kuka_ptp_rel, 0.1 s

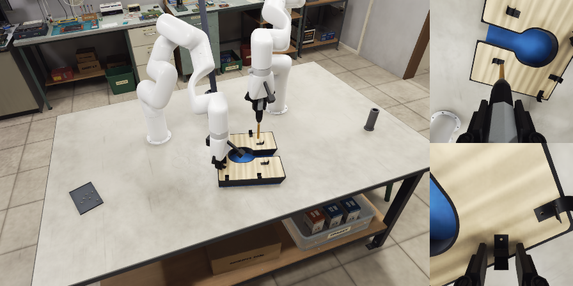R joints -69 -34 100 137 47 47 -47, 413 -119 67, 0 0 -100, 69 -73 0, 34. L joints 23 -20 16 132 6 69 36, 337 88 254, -2 1 -100, 0 -100 -1, 30. Camera 1276 -384 923, -74 21 -64, 32 95 -6

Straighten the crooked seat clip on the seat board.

R: GRIP(9.0)
L: GRIP(0.0)
